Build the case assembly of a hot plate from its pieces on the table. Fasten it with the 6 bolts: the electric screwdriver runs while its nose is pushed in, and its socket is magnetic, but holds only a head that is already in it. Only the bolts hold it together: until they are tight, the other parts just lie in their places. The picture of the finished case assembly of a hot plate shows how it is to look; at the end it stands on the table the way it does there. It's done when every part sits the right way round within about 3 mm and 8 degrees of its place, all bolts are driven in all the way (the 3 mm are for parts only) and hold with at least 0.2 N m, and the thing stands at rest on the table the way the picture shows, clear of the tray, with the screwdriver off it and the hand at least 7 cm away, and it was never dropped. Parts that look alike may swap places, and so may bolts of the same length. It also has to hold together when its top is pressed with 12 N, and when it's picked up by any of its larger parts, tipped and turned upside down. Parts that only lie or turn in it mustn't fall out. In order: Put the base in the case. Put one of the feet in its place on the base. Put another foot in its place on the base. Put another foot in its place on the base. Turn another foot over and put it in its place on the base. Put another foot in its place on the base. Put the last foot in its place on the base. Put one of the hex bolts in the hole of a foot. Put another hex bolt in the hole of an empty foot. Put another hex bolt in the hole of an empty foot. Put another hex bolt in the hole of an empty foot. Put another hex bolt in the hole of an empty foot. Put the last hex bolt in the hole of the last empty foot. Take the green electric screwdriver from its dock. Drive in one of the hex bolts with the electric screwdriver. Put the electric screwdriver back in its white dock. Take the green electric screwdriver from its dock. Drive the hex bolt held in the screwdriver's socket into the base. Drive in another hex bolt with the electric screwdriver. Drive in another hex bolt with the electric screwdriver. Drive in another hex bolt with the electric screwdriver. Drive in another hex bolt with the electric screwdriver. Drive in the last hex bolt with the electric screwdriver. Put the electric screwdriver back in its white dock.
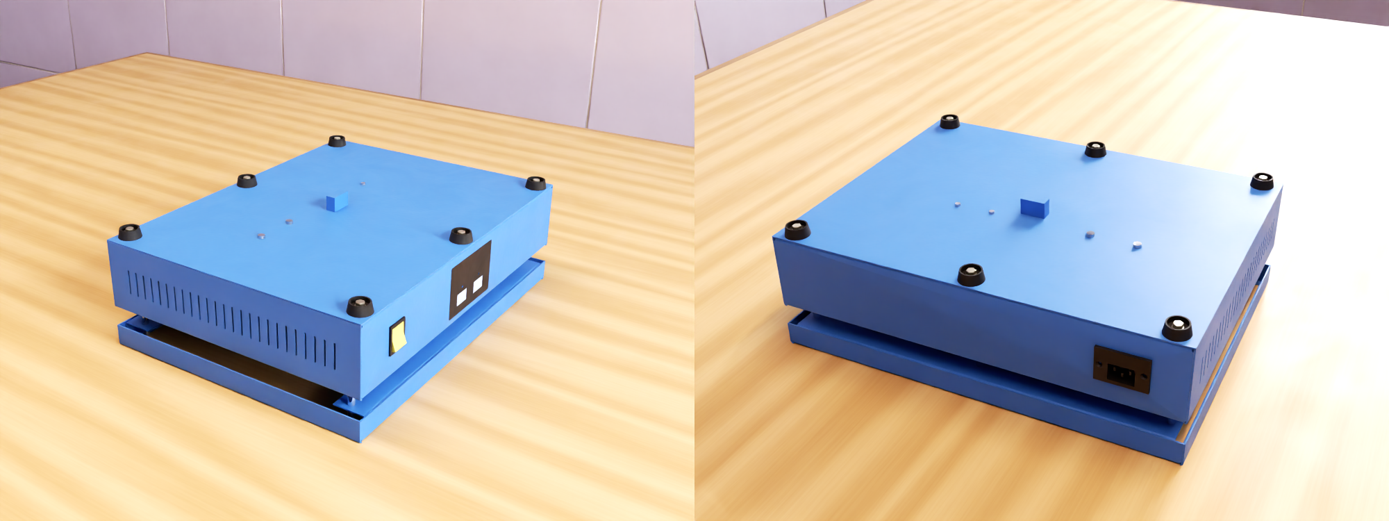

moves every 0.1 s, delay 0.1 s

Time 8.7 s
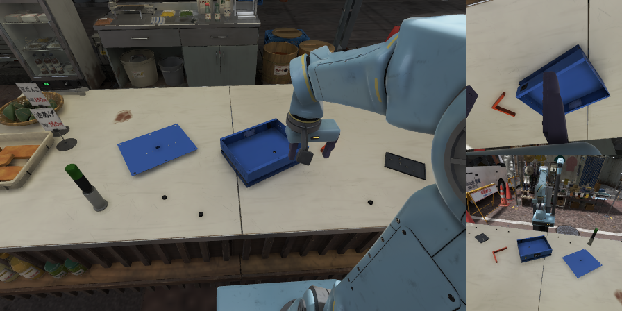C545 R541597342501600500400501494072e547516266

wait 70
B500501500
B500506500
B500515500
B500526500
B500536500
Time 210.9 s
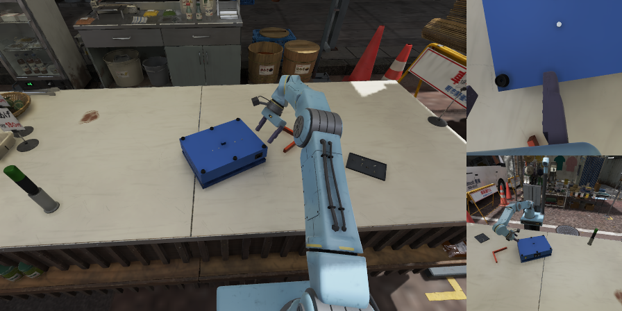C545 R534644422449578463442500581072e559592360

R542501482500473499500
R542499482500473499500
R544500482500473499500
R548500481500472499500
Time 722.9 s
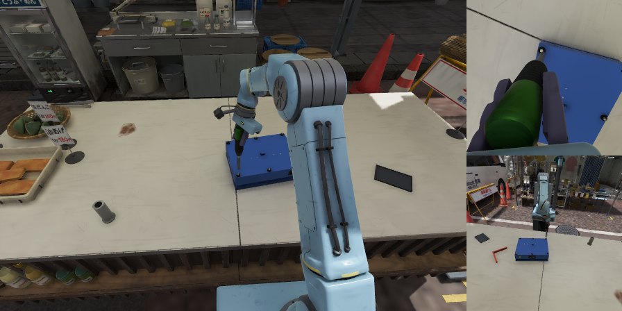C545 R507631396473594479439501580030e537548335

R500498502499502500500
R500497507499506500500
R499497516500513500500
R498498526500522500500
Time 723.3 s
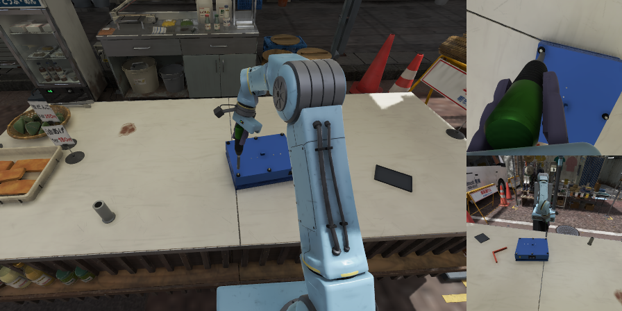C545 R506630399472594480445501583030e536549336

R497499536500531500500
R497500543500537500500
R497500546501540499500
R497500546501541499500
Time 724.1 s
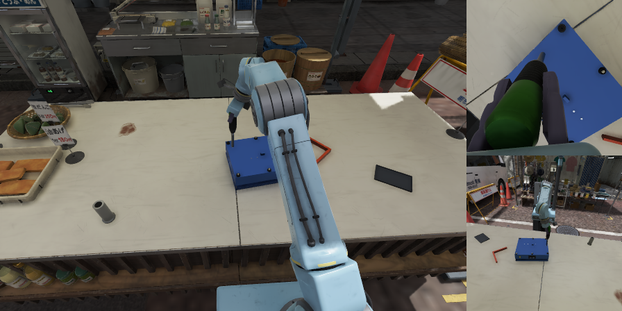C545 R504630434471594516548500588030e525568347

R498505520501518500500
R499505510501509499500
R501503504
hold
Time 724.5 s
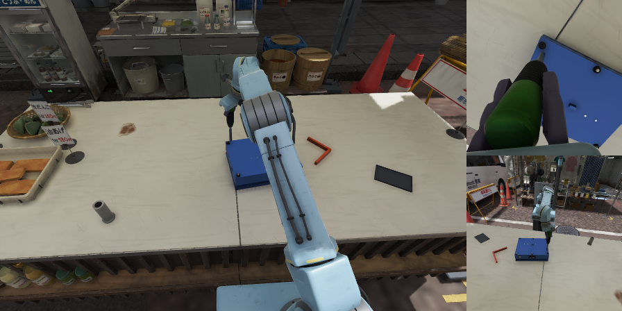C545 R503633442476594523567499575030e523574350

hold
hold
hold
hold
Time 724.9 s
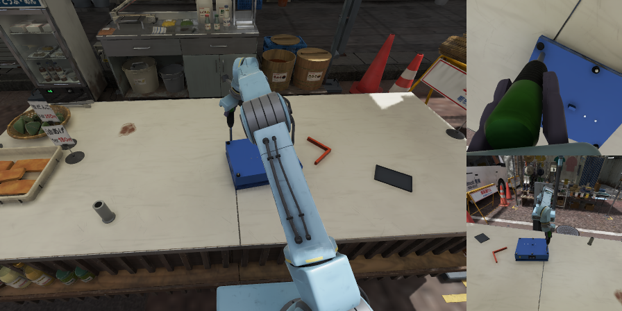C545 R503633442476594523566499575030e523574350

hold
hold
hold
hold
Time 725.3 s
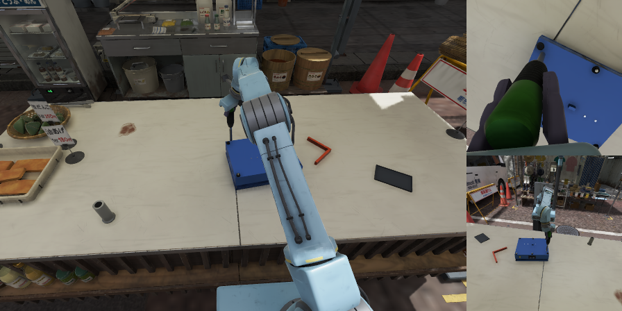C545 R503633442476594523566499575030e523574350

hold
hold
hold
hold
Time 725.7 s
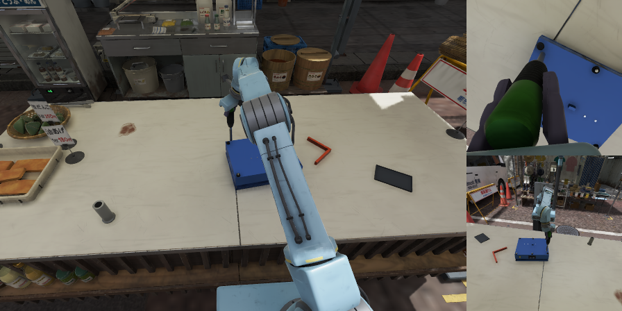C545 R503633442476594523566499575030e523574350

hold
hold
hold
hold
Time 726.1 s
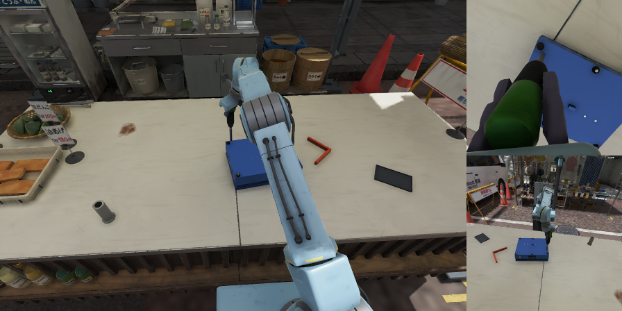C545 R503633442476594523566499575030e523574350

hold
hold
R500499500500500501500
hold
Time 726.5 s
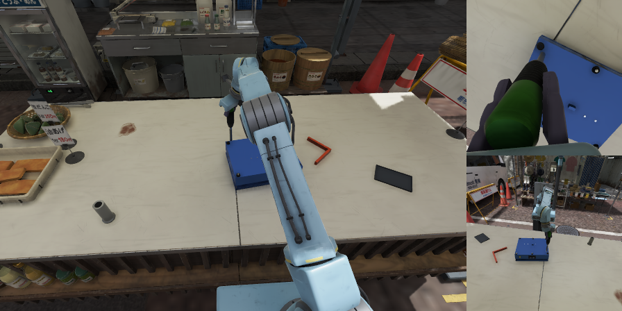C545 R503633442476594523566499575030e523574350

hold
hold
hold
hold
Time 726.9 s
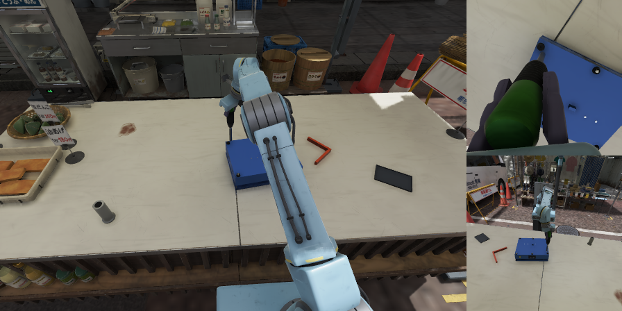C545 R503633442475594523566499575030e523574350

hold
hold
hold
hold
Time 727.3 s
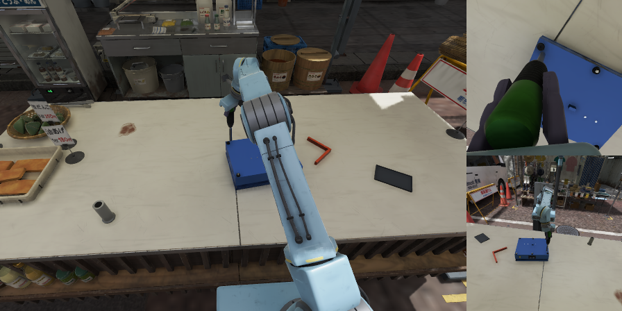C545 R503633442475594523566499575030e523574350

hold
hold
hold
hold
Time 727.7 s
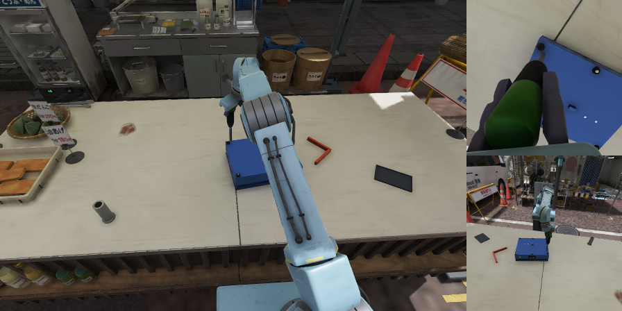C545 R503633442475594523566499575030e523574350

hold
hold
hold
hold
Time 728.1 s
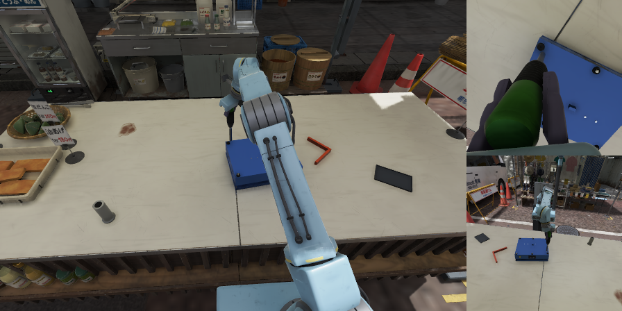C545 R503633442475594523566499575030e523574350

hold
hold
hold
hold
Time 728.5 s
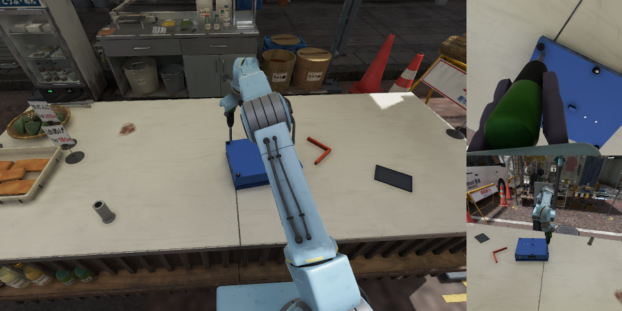C545 R503633442475594523566499575030e523574350

hold
hold
hold
hold
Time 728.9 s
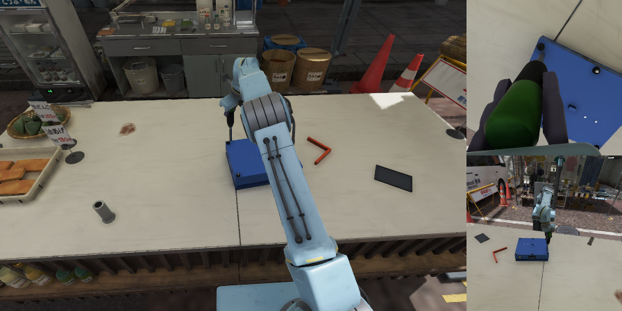C545 R503633442475594523566499575030e523574350

hold
hold
hold
hold
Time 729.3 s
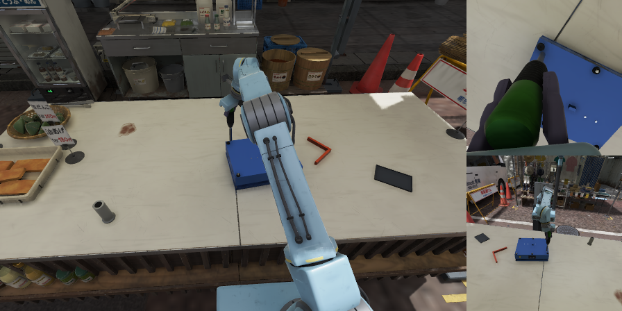C545 R503633442475594523566499575030e523574350

hold
hold
hold
hold
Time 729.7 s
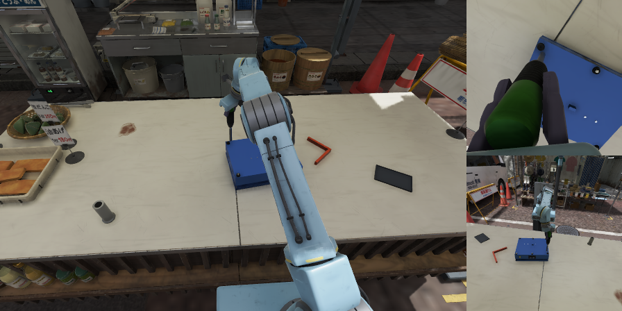C545 R503633442475594523566499575030e523574350

R498499500
R497500501500500499500
R494501502
R493502503
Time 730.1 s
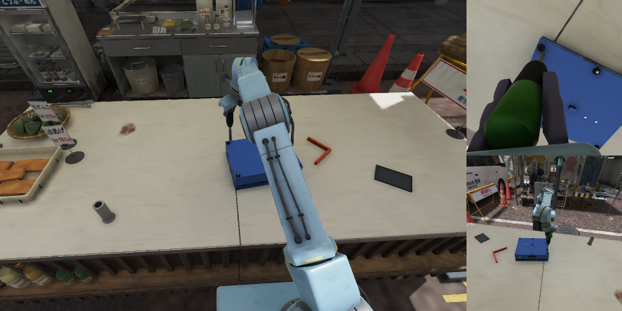C545 R502633443476594523566499575030e522575350

R494503503
R497503501
hold
R500499500
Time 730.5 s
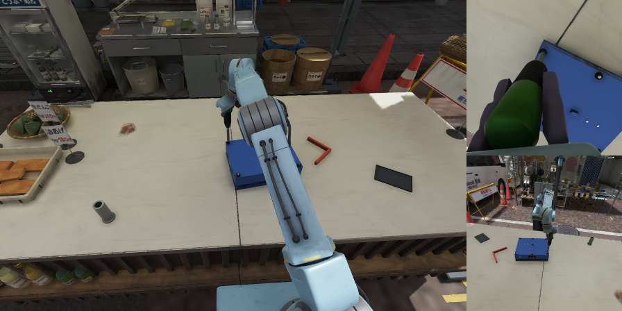C545 R500634443476594523566499575030e522577351

hold
R500499500
hold
hold
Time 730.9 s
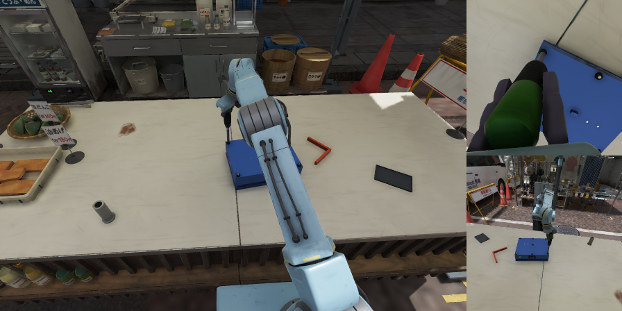C545 R500634444476594523566499575030e522577351

hold
hold
hold
hold
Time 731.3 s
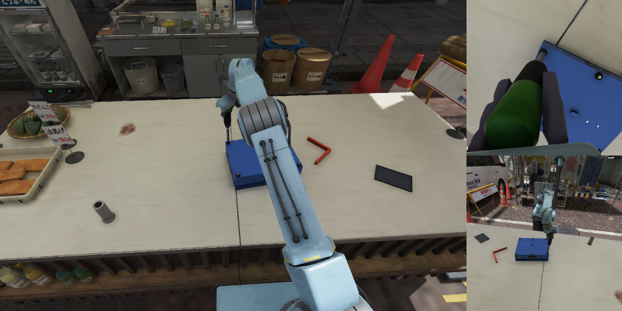C545 R500634444476594523566499575030e522577351

hold
R500500500
R500502500
R500505500e501505500
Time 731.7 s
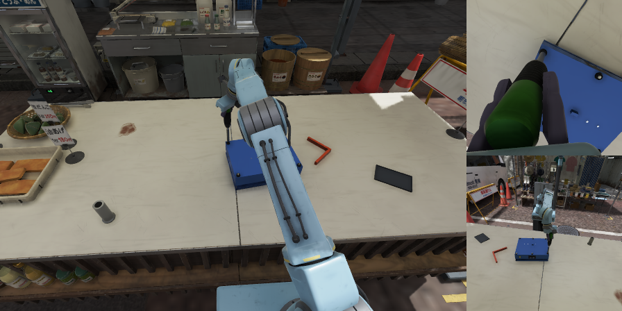C545 R500635444476594523566499575030e522578351

R500506499
R500505500e501507500
R500500500e500500500
hold
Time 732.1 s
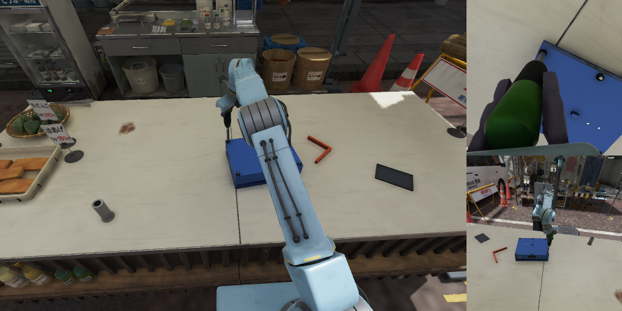C545 R500634444476594523566499575030e522577351

hold
hold
hold
hold
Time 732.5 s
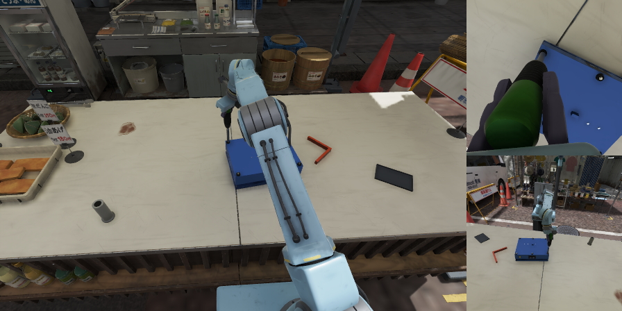C545 R500635444476594523566499575030e522577351

hold
hold
hold
hold
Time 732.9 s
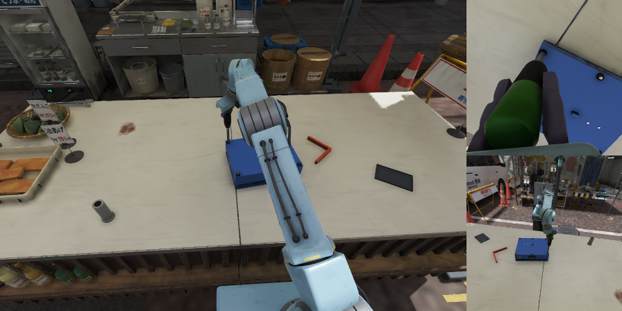C545 R500635444476595522566499575030e522578351

hold
hold
hold
hold
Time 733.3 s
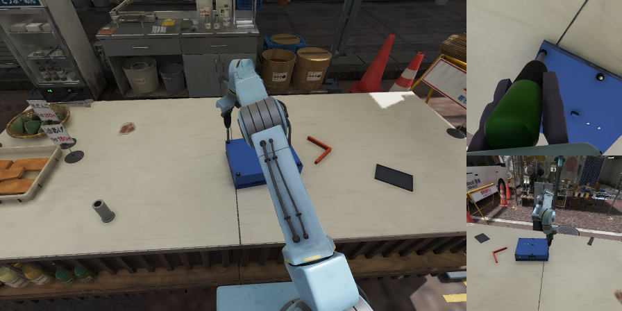C545 R500635444476595522566499575030e522578351

hold
hold
hold
hold
